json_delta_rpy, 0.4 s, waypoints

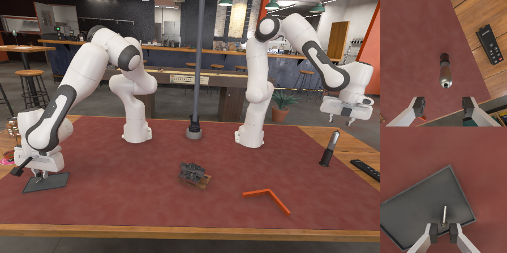R 473 -671 27, 11 -2 -99, -19 -98 0, 17. L 273 708 257, -1 0 -100, 50 87 0, 55. Camera 1167 -93 597, -91 5 -41, 3 100 6

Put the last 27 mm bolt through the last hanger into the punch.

{"right": {"position": {"x": -0.6, "y": -0.1, "z": -8.9}, "rotation": {"roll": 0.0, "pitch": 0.1, "yaw": 0.0}}, "left": {"position": {"x": 0.1, "y": -0.1, "z": 0.1}}}
